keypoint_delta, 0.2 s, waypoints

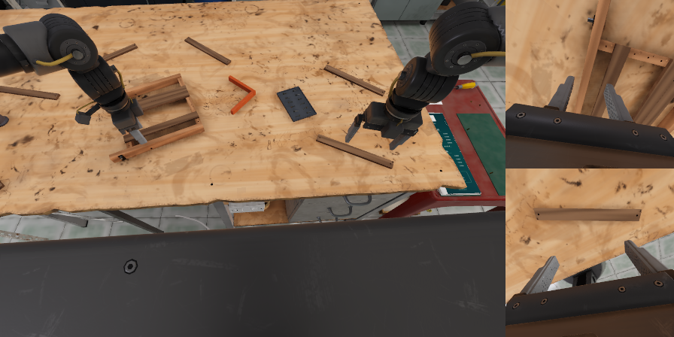R 325 505 329, -1 100 0, 98 0 -20, 110. L -348 554 390, 0 100 -1, -42 1 91, 51. Base. Camera 636, 0 90 44, 100 0 0

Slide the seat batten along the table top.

R499498500500501501500501502 L500501501500501500500501500 B500500500
